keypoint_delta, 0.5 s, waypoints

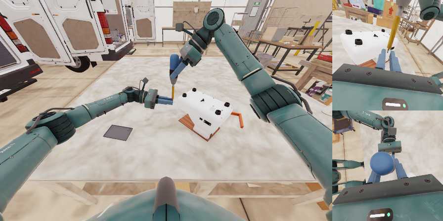R 29 179 454, -62 79 -1, -2 0 100, 36. L 23 322 455, 99 13 -9, -9 0 -100, 12. Base. Head 0 40. Camera 545, 0 64 77, 100 0 0

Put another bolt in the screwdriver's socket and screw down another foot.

R527455492499501512502501493 L476502489505486529497491529 B500500500
